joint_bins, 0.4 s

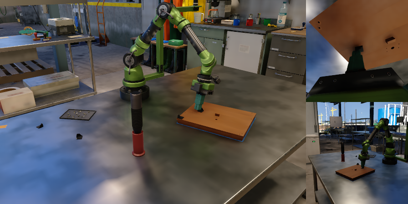R joints -29 33 -14 104 -23 56 95, 403 81 46, 1 -24 -97, 100 5 0, 0. Camera 1079 -730 534, -71 57 -40, 63 78 -2

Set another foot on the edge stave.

122 113 128 130 121 142 121 0
